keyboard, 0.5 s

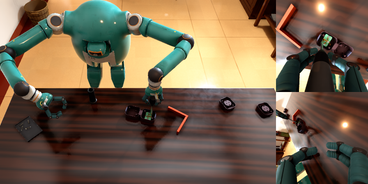R -388 1023 707, 69 72 -5, -60 53 -60, 20, tips 0 -19 129, 12 18 131, -12 18 131. L 89 1035 778, 0 100 6, -98 1 -18, 28, tips 0 23 145, 12 -19 147, -12 -24 147. Base. Camera 1935, 1 77 64, 100 -1 0

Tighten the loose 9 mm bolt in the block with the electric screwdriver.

L> r2 x2
